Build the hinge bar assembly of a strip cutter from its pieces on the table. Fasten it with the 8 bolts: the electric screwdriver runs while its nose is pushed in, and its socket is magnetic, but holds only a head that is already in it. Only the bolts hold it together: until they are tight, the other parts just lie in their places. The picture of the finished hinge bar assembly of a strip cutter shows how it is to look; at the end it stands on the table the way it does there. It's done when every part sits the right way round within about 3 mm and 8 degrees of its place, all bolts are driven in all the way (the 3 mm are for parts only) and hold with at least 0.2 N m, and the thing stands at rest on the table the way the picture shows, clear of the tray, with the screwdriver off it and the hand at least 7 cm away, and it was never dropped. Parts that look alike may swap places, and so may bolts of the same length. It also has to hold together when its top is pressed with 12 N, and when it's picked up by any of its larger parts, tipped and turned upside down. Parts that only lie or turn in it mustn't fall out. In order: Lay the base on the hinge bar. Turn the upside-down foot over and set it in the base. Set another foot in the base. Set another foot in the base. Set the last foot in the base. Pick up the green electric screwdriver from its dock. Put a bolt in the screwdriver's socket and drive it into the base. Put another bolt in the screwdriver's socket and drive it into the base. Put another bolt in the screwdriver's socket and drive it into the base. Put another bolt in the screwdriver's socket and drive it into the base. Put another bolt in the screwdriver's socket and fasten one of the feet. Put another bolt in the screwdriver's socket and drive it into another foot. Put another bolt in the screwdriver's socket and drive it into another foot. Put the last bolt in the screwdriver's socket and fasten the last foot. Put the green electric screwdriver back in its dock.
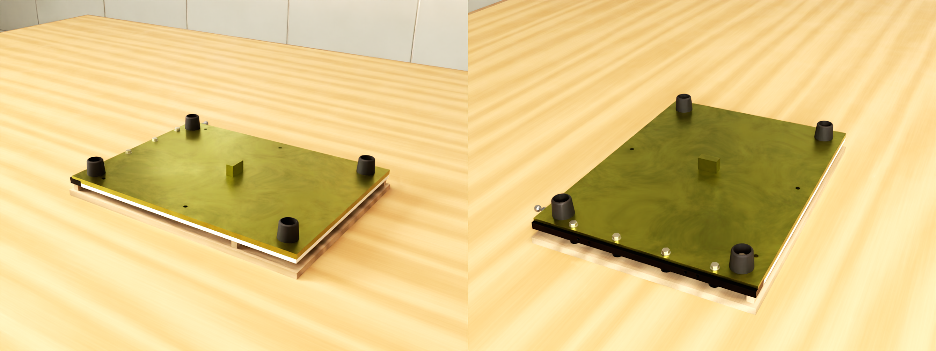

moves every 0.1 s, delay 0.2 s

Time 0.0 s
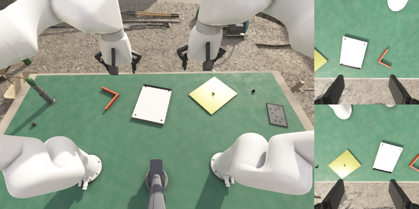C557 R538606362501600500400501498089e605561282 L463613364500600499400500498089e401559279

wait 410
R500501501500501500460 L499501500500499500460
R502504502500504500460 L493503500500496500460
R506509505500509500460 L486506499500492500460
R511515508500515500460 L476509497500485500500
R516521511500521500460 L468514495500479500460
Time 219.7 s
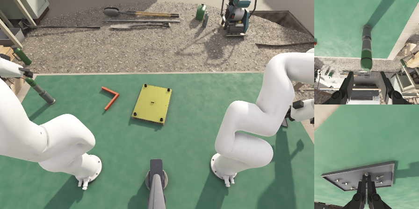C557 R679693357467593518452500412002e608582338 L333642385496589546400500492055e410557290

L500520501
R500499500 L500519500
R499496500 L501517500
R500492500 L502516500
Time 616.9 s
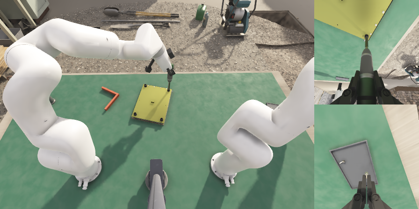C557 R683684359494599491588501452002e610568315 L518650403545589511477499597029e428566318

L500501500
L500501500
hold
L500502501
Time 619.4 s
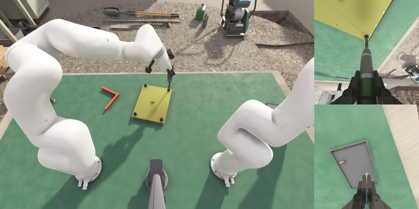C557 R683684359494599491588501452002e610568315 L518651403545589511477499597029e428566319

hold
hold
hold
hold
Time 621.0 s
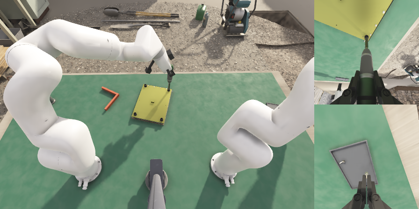C557 R683684359494599491588501452002e610568315 L518652403545589511477499597029e428566319

hold
L499505500
hold
hold
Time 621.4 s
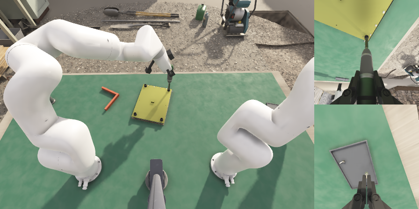C557 R683684359494599491588501452002e610568315 L518652403545589512477499597029e428566319

L500505499
hold
L500506499
hold
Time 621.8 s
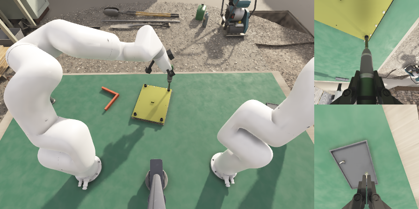C557 R683684359494599491588501452002e610568315 L518652403545589511477499597029e428566319

hold
hold
L499505499
hold
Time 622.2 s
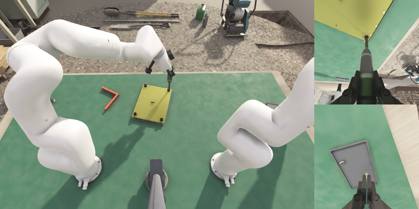C557 R683684359494599491588501452002e610568315 L518652403545589511477499597029e428566319

hold
hold
L499505499
hold
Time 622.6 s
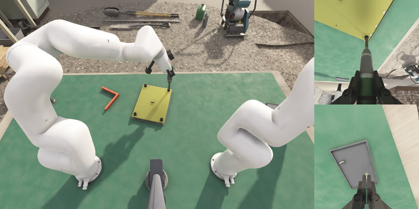C557 R683684359494599491588501452002e610568315 L518652403545589511477499597029e428566319

hold
L499505499
hold
hold
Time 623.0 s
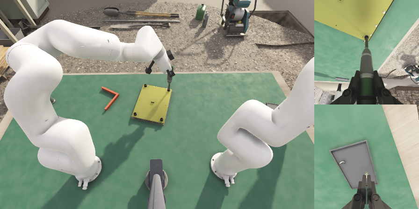C557 R683684359494599491588501452002e610568315 L518652403545589512477499597030e428566319

L499506499
hold
hold
hold
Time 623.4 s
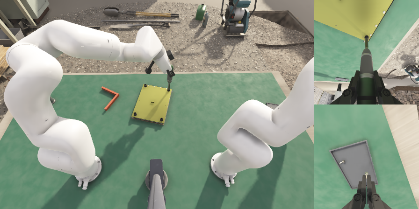C557 R683684359494599491588501452002e610568315 L518653403545589511477499597030e428566319

hold
L499506499
hold
hold
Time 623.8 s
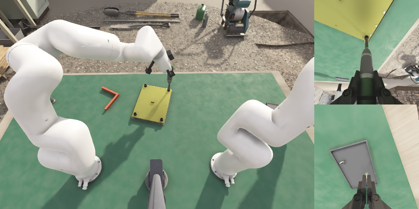C557 R683684359494599491588501452002e610568315 L518653403545589511477499597030e428566319

hold
hold
hold
hold
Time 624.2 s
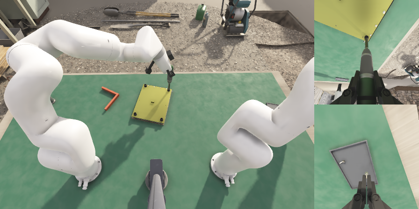C557 R683684359494599491588501452002e610568315 L518653403545589512477499597030e428566319

hold
hold
hold
hold
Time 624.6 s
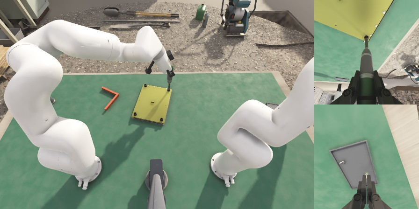C557 R683684359494599491588501452002e610568315 L518653403545589512477499597030e428566319

hold
L499505499
L499504499499499500500
L499503499499497500500
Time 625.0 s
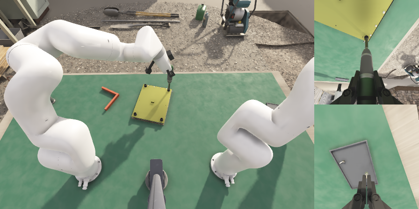C557 R683684359494599491588501452002e610568315 L518653403545589512477499597030e428566319

L500502499500496501500
L500500499500496501500
L500499500
L499497501499499500500
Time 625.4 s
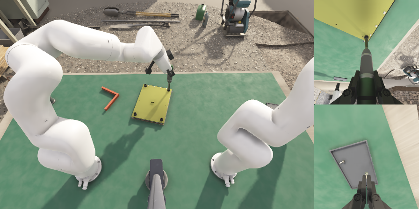C557 R683684359494599491588501452002e610568315 L518652403544589513473499596030e428565318

L501495500
L501491500
L501485500
L500482500
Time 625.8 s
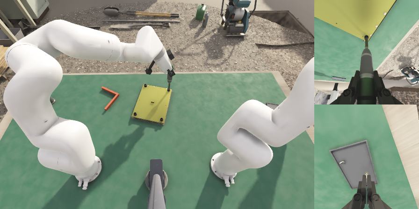C557 R683684359494599491588501452002e610568315 L518652403544589514472499596030e428565318

L500488500
L499493500
L500495500
hold
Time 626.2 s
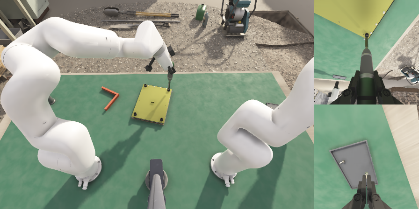C557 R683684359494599491588501452002e610568315 L519646403544589513472500596030e428564316

hold
hold
hold
hold
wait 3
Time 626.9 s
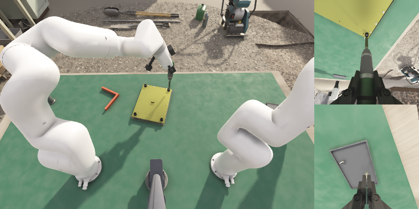C557 R683684359494599491588501452002e610568315 L519645403544589513472499596030e428564316

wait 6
R499498500499499500500 L500497500
R498494500499497502500 L500492499
R493489501499493504500 L499485498500501500500
R485488502498488506500 L496478494500502500500
R474490505498484509500 L491475488500502500500
R463492508498480512500 L487473480500503500500
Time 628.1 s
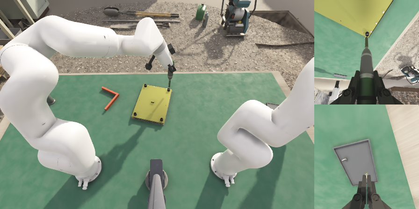C557 R680681359491599489591504459002e609567314 L518641402544589513473499596030e427563313

R454495511498478513500 L484475474500504500500
R447499513498477514500 L483479474500503500500
R447501512499478514500 L487486476499503501500
R448499513501478515500 L490491481499502501500
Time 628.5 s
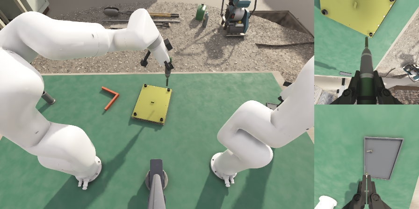C557 R663678363479596482597519488002e605566314 L512630393545589512477499597030e424559299

R447499514502478516500 L493494489
R449499512502479516500 L497497495
R450498511503480517500
R449499511503480517500
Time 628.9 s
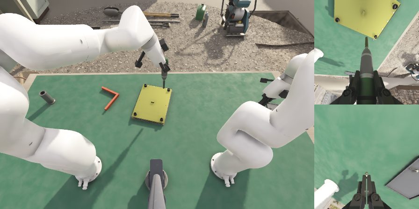C557 R641678369466590474590539520002e603565315 L509627386544589510479499598030e423558292

R450500511504481517500
R448501514505480518500
R449501514506481518500
R447500513507482519500
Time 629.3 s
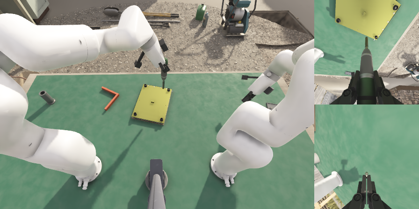C557 R618678374453582466567557547002e603567319 L509627386544589510479500598030e423558292

R449499511508484518500
R447498512508484519500
R447499513508484519500
R448499513509485520500
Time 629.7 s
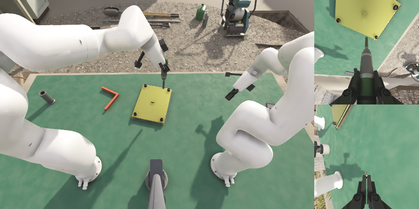C557 R595677379442571461534565568002e603569324 L509627386544589510479500598030e423558292

R448499513510487520500e507512514
R447498511511487520500
R447497511511488521500
R447497511511489521500
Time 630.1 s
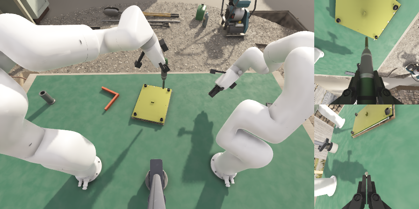C557 R572677385433559455498559581002e605574331 L509627386544589510479500598030e423558292

R447498510512489521500
R449498512513490521500
R451500513513491521500
R452500512513492520500
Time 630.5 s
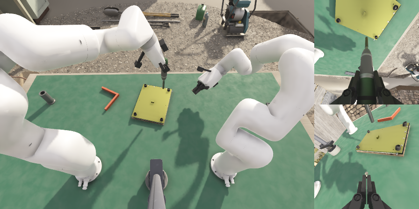C557 R549676389425545451467539586002e606582339 L509627386544589510479499598030e423558292

R451499509512494519500
R456499502510495516500
R462500498507497512500
R467499492505499507500
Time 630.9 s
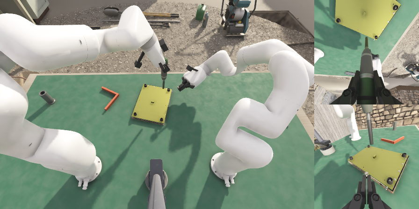C557 R528676394420530449449511586002e606592347 L509627386544589510479499598030e423558292

R474499489502500503500
R481500489
R484500490500500500500
R488499493
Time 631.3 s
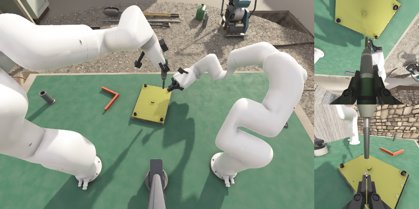C557 R515675391418526448447501585002e604592348 L509627386544589510479500598030e423558292

R494500496
R498500499
hold
hold
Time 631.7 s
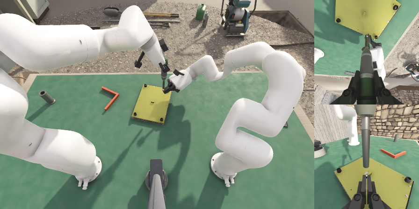C557 R511675388418526448447500585002e603592348 L509627386544589510479500598030e423558292

hold
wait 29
R500499500500501500500
R500497500500502500500
R501495499500503500500
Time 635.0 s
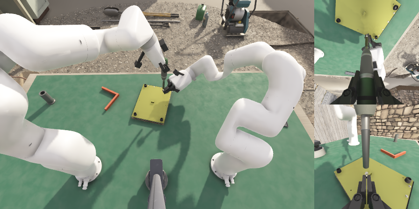C557 R511675388418526449447501585002e603591348 L509627386544589510479500598030e423558292

R501493498500504500500
R500493499500504500500
R500494499500503500500
R500496499500502500500
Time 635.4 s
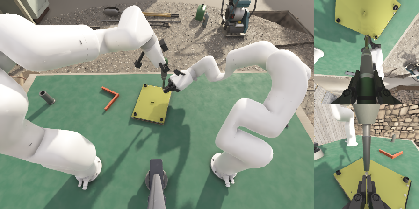C557 R511672387415526453452500588002e604588345 L509627386544589510479500598030e423558292

R500497501
R499498500
hold
R500499500500501500500 L499500500
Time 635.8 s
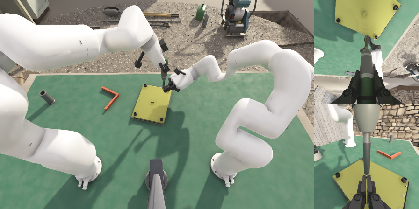C557 R511671387415526455453500588002e604587344 L509627386544589510479499598030e423558292

R500499499500503500500
R500499499500506500500
R500499499500508500500
R501500500500508500500
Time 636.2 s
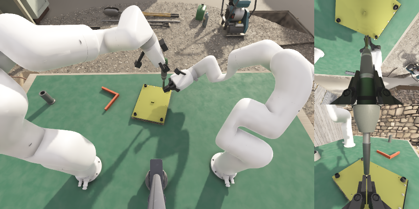C557 R511671387413526459457501591002e605585342 L509627386545589510479500598030e423558292

R501500499500508500500
R500500499500508500500
R500500499500509500500
R500499500500509500500
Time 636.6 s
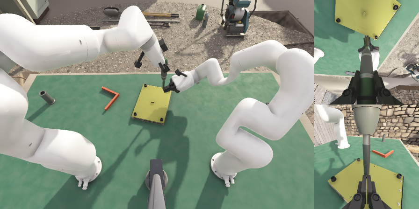C557 R511671387408526470469501595002e606581338 L509627386545589509479500598030e423558292

R501499499500508500500
R501499499500507500500
R501500499500505500500
hold
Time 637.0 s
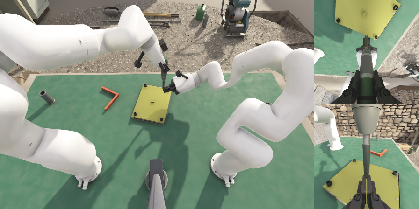C557 R511671386405526481481501598002e607578334 L509627386545589510479500598030e423558292

R500500500
hold
hold
hold
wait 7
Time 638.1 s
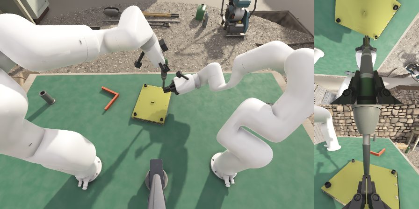C557 R511671386405526483482501598002e607578334 L509627386545589510479500598030e423558292

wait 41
R500500500500501500514
R500500500500501500504
hold
hold
hold
R503501500
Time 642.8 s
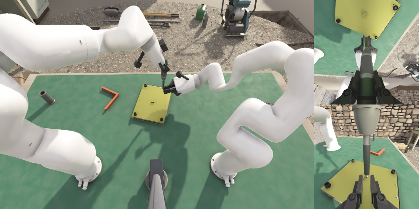C557 R511671386405526484483501599016e607578333 L509627386544589510479500598030e423558292

R506502501
R513502502498501499500
R518500503494501498500
R527499505489504495500
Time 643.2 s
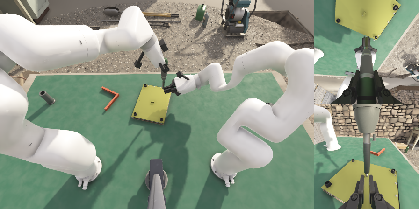C557 R513671386405526484484501599010e607577333 L509627386544589510479500598030e423558292

R533497505484506492503
R541496505478509490503
R543495502475511489503
R547496500473513488497
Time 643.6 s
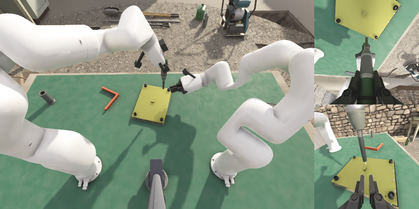C557 R526670388406532485492521597010e606572327 L509627386544589510479500598030e423558292

R547499498473513488500
R548502496474514488500 L500500496500501500500
R547503495475514489500 L499502491500502500500
R549503494475515489500 L498505481500503500500
